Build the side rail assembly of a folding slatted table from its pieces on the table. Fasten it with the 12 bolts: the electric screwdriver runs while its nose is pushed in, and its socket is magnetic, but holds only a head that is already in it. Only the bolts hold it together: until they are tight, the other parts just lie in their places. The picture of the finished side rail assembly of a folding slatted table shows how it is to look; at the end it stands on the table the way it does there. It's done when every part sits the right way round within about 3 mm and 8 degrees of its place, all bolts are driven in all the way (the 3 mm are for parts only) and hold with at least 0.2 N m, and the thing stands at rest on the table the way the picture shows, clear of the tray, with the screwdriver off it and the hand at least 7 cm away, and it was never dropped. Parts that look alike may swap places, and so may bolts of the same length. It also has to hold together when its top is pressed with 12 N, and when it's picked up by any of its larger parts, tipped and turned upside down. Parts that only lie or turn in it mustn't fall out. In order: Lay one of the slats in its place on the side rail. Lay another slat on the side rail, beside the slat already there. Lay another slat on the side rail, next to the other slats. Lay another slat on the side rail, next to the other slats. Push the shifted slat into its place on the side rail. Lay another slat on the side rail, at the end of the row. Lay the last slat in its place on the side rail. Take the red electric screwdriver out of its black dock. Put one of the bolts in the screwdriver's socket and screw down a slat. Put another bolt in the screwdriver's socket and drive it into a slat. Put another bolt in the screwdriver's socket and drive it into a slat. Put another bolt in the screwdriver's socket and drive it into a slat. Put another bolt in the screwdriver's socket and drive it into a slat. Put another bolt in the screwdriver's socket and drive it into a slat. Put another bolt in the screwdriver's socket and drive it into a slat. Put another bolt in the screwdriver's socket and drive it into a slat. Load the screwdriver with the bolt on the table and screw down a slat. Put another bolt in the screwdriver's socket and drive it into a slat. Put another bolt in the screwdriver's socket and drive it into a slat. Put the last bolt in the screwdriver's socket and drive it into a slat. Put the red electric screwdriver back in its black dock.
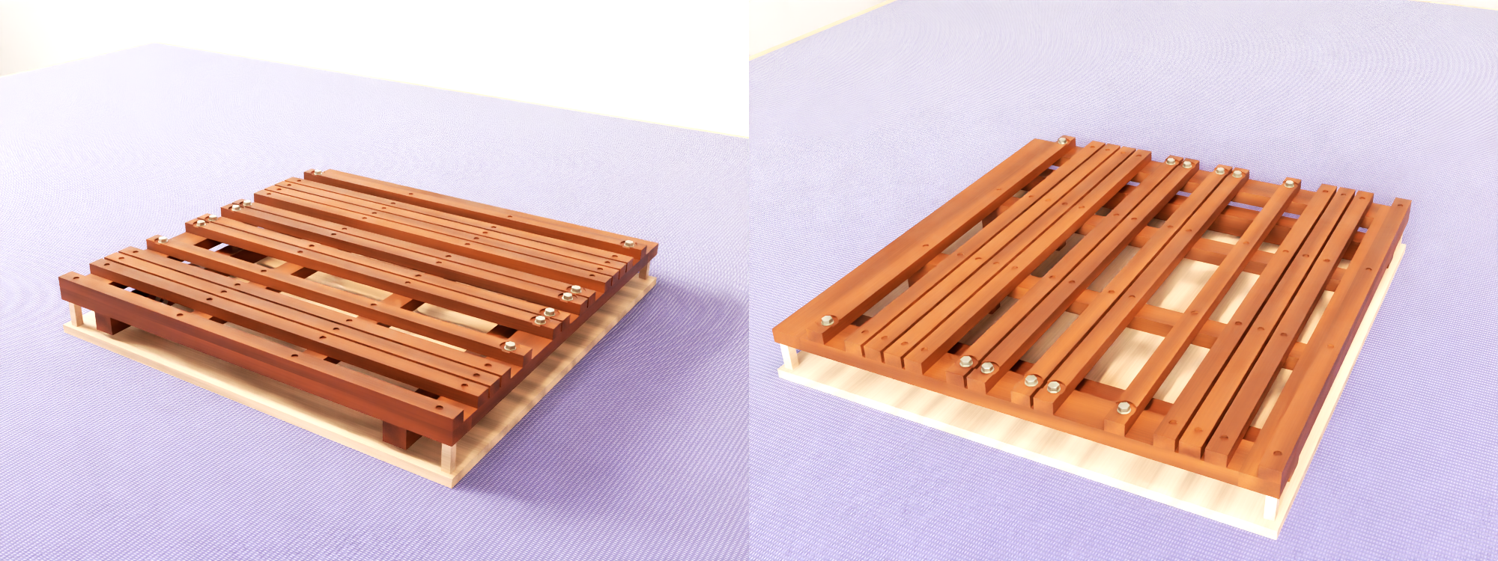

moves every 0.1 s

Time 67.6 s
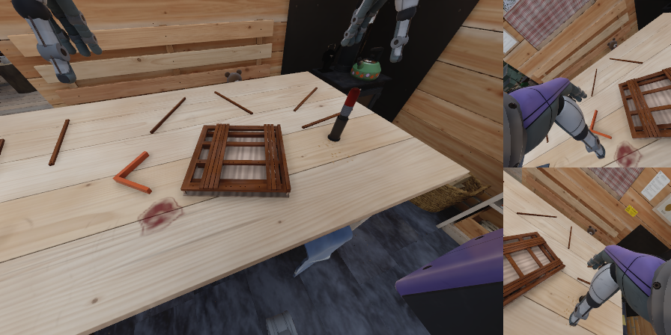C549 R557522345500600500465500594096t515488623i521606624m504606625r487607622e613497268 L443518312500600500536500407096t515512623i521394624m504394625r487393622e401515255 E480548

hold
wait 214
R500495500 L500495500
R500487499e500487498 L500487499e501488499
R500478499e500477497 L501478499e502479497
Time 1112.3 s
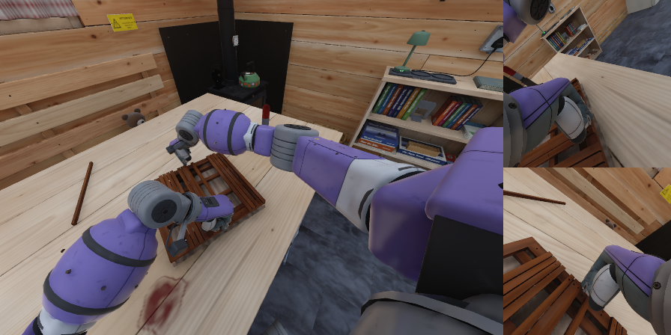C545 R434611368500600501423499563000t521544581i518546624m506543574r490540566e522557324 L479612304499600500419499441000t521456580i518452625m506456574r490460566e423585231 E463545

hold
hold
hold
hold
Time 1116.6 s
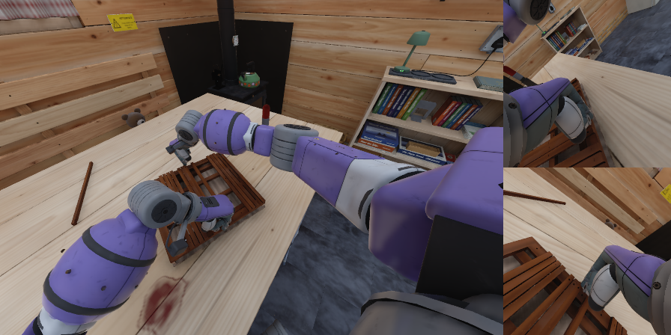C545 R434611368500600500423500563000t521544581i518546624m506543574r490540566e521557324 L479612304499600500419499441000t521456580i518452625m506456574r490460566e423585231 E463545

hold
hold
hold
hold
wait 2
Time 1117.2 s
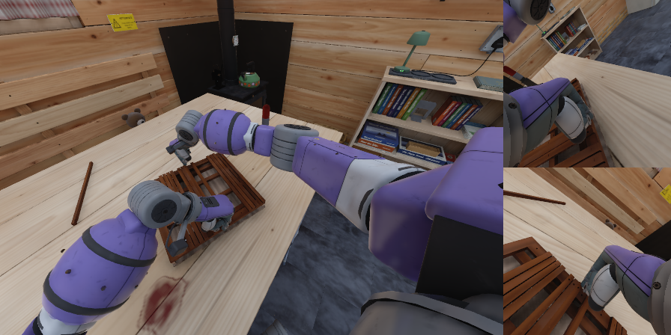C545 R434611368500600501423499563000t521544581i518546624m506543574r490540566e522557324 L479612304499600500419499441000t521456580i518452625m506456574r490460566e423585231 E463545

hold
hold
hold
hold
hold
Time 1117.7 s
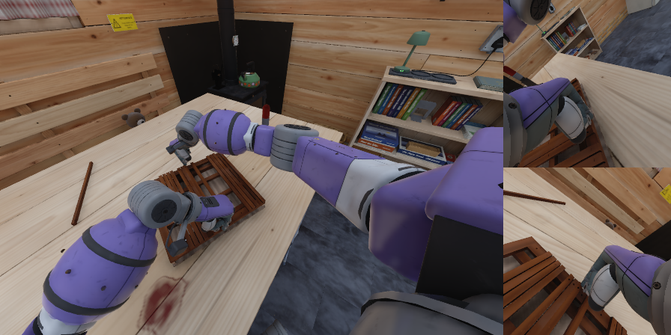C545 R434611368500600501423499563000t521544581i518546624m506543574r490540566e522557324 L479612304499600500419499441000t521456580i518452625m506456574r490460566e423585231 E463545

hold
hold
hold
hold
hold
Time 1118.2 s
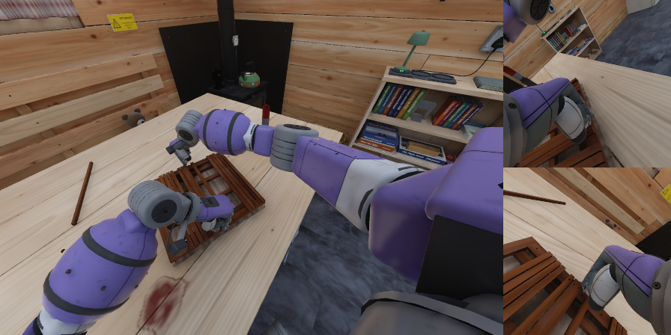C545 R434611368500600501423499563000t521544581i518546624m506543574r490540566e522557324 L479612304499600500419499441000t521456580i518452625m506456574r490460566e423585231 E463545

hold
hold
hold
hold
hold
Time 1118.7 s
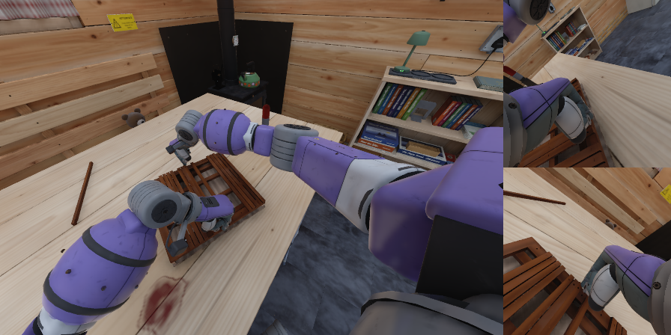C545 R434611368500600500423499563000t521544580i518546624m506543574r490540566e521557324 L479612304499600500419499441000t521456580i518452625m506456574r490460566e423585231 E463545

hold
hold
hold
hold
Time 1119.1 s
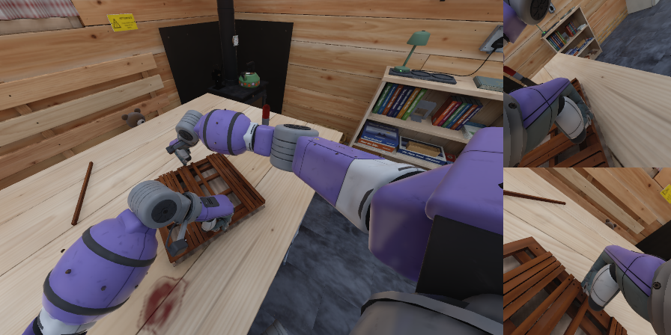C545 R434611368500600500423499563000t521544581i518546624m506543574r490540566e522557324 L479612304499600500419499441000t521456580i518452625m506456574r490460566e423585231 E463545

hold
hold
hold
hold
hold
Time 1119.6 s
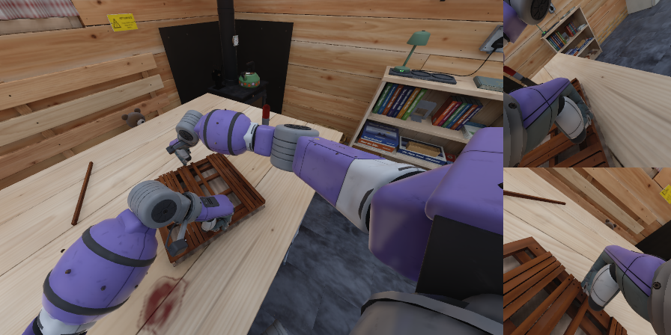C545 R434611368500600501423499563000t521544581i518546624m506543574r490540566e522557324 L479612304499600500419499441000t521456580i518452625m506456574r490460566e423585231 E463545

hold
hold
hold
hold
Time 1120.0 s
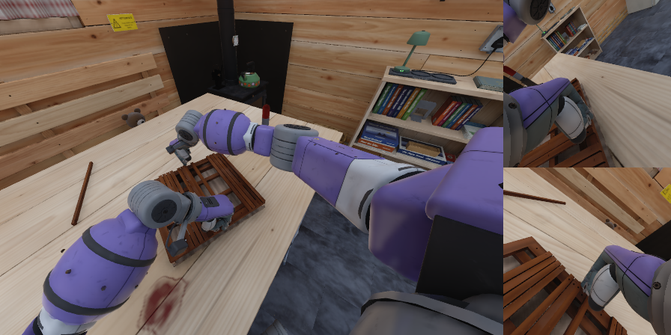C545 R434612368500600500423500563000t521544581i518546624m506543574r490540566e521557324 L479612304499600500419499441000t521456580i518452625m506456574r490460566e423585231 E463545

hold
hold
hold
hold
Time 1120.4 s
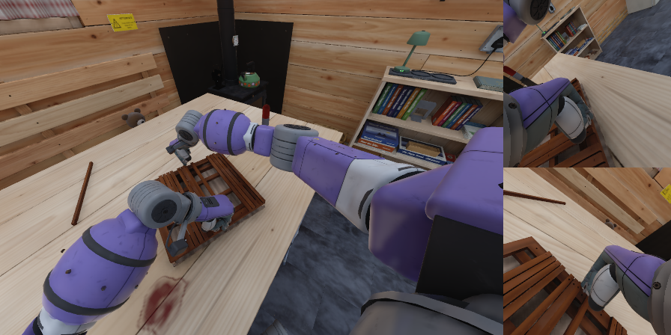C545 R434611368500600500423500563000t521544581i518546624m506543574r490540566e521557324 L479612304499600500419499441000t521456580i518452625m506456574r490460566e423585231 E463545

hold
hold
hold
hold
hold
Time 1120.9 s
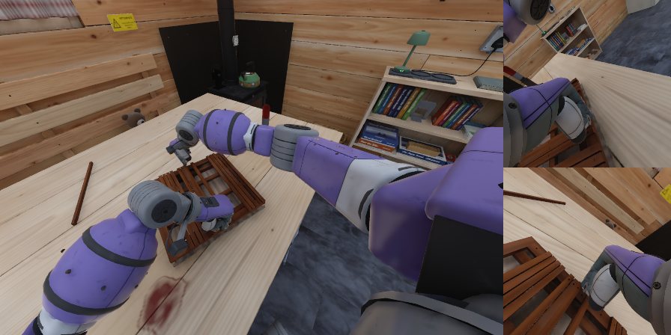C545 R434611368500600500423499563000t521544581i518546624m506543574r490540566e522557324 L479612304499600500419499441000t521456580i518452625m506456574r490460566e423585231 E463545

hold
hold
hold
hold
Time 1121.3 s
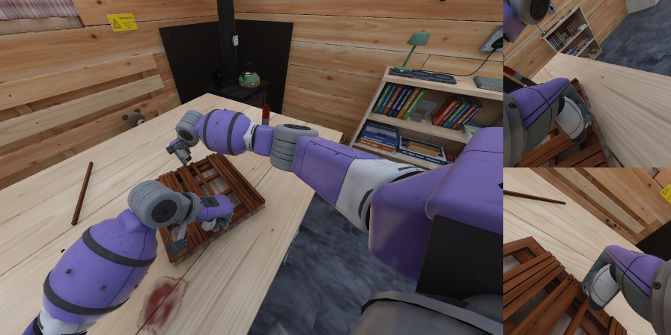C545 R434611368500600500423499563000t521544580i518546624m506543574r490540566e521557324 L479612304499600500419499441000t521456580i518452625m506456574r490460566e423585231 E463545

hold
hold
hold
hold
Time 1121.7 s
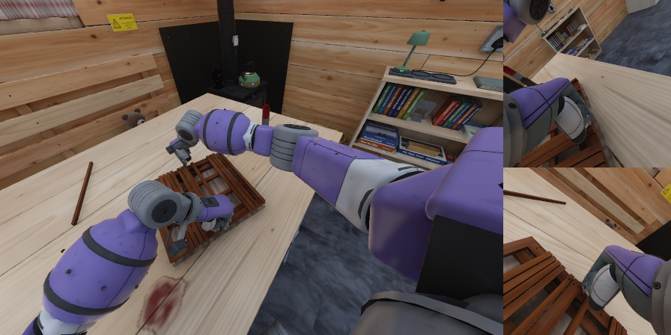C545 R434611368500600500423500563000t521544581i518546624m506543574r490540566e521557324 L479612304499600500419499441000t521456580i518452625m506456574r490460566e423585231 E463545

hold
hold
hold
hold
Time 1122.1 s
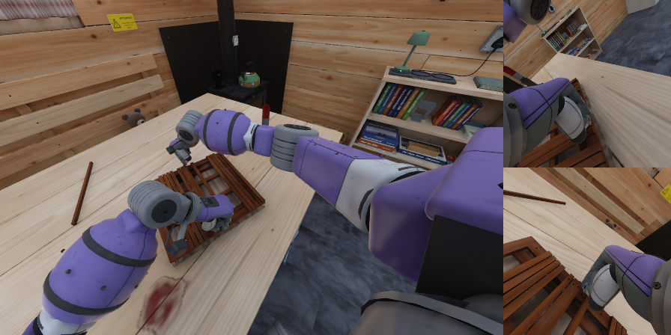C545 R434611368500600500423500563000t521544581i518546624m506543574r490540566e522557324 L479612304499600500419499441000t521456580i518452625m506456574r490460566e423585231 E463545

hold
hold
hold
hold
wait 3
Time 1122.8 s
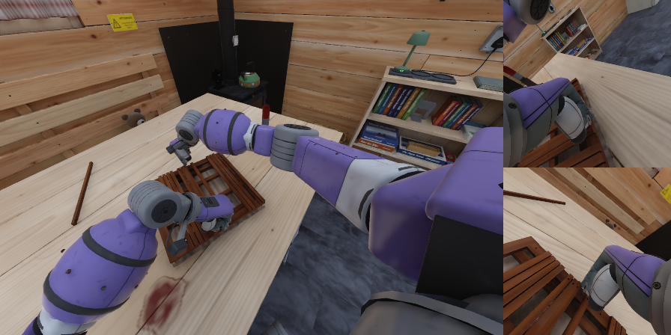C545 R434611368500600501423499563000t521544581i518546624m506543574r490540566e522557324 L479612304499600500419499441000t521456580i518452625m506456574r490460566e423585231 E463545

hold
hold
hold
R498503498499500500500
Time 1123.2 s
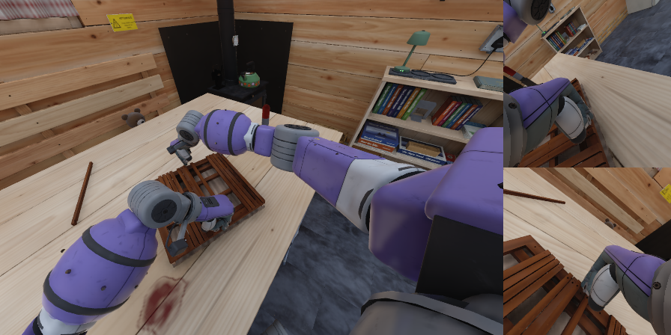C545 R434612368500600501423500563000t521544581i518546624m506543574r490540566e522558323 L479612304499600500419499441000t521456580i518452625m506456574r490460566e423585231 E463545

hold
hold
hold
hold
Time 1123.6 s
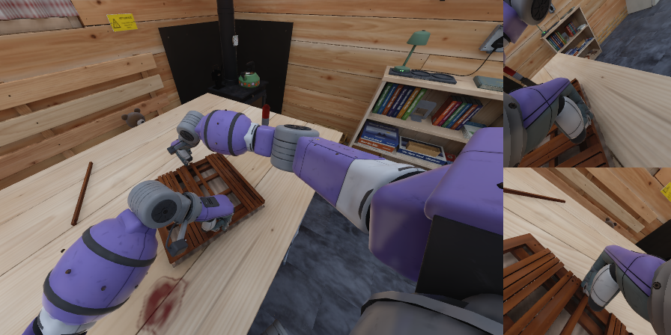C545 R435612368500600500423500564000t521543581i518546624m506543574r490540566e522558323 L479612303499600500419499442000t521456580i518452625m506456574r490460566e422585230 E463545

Rt500501500
hold
hold
hold
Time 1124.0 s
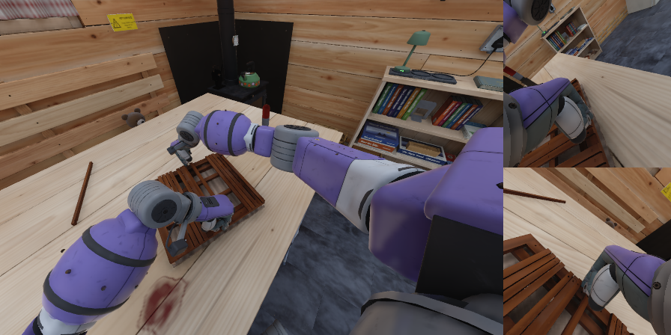C545 R435612368500600500423500564000t521544580i518546624m506543574r490540566e522558323 L479612303499600500419499441000t521456580i518452625m506456574r490460566e423585230 E463545

hold
hold
hold
hold
hold
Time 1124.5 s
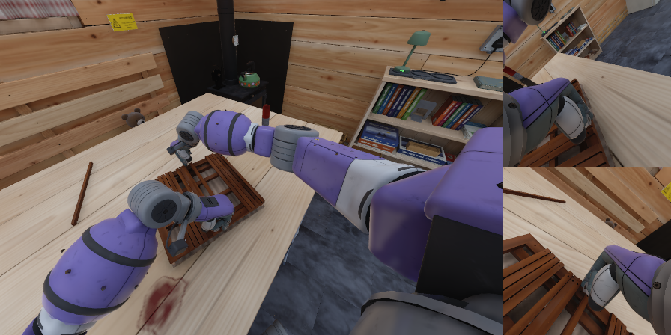C545 R434612368500600500423500563000t521544580i518546624m506543574r490540566e522558323 L479612303499600500419499441000t521456580i518452625m506456574r490460566e423585230 E463545

hold
hold
hold
hold
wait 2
